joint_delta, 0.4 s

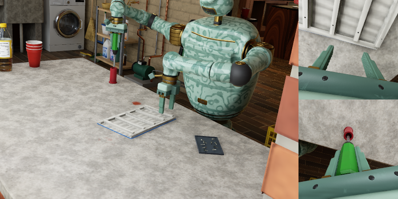R joints 100 113 -66 116 -131 136 109, 290 -545 983, 0 0 -100, 41 -91 0, 31. L joints 100 20 -92 102 -129 106 -33, 483 41 837, 1 0 -100, -99 -15 -1, 66. Torso joints 206. Base. Camera 1642 1023 1415, -69 -64 -34, -70 70 9

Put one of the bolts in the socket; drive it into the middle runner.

R440489601472480570449490 L510649505583508504453513 T499 B500500500
